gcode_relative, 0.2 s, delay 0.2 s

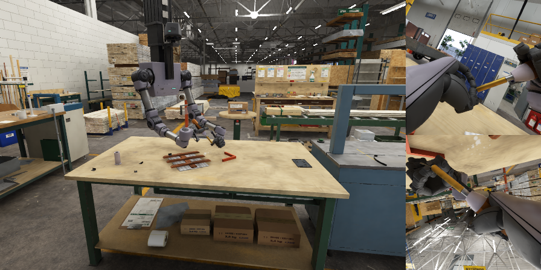R 461 38 1038, 37 80 47, -64 58 -49, 0, tips 35 63 104, 21 37 69, 5 36 69, -11 31 65, -25 29 62. L 523 22 904, 4 -98 -21, -89 6 -45, 0, tips 16 -41 108, 21 -52 109, 5 -44 67, -12 -41 60, -27 -39 54. Base. Camera 1480 -1182 1384, -64 73 -26, 75 66 0

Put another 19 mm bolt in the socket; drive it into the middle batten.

T2 G91 G1 X-1.9 Y0.8 Z-1.4 A-0.7 B6.6 C1.9 S0.0
